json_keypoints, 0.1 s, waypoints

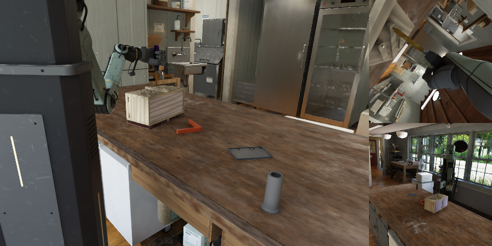R 724 -273 320, -9 -100 -5, 100 -8 -4, 0, tips 44 76 123, 27 49 77, 7 48 77, -13 45 71. Base. Camera -622 -312 425, 95 -3 -32, -3 -100 2
{"arm": {"points": [733.9, -154.0, 325.4, 713.6, -272.6, 320.1, 733.5, -274.3, 319.3], "thumb": [44.2, 76.0, 123.5], "index": [27.2, 49.5, 77.0], "middle": [6.9, 48.3, 77.2], "ring": [-13.2, 45.2, 70.6]}, "base": [0.0, 0.0, 0.000]}

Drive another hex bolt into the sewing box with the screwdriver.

{"arm": {"points": [734.3, -153.6, 318.0, 714.0, -272.3, 315.9, 733.9, -274.0, 315.0], "thumb": [43.2, 79.2, 121.0], "index": [28.0, 56.2, 69.8], "middle": [6.7, 52.4, 74.3], "ring": [-13.7, 46.4, 68.7]}}
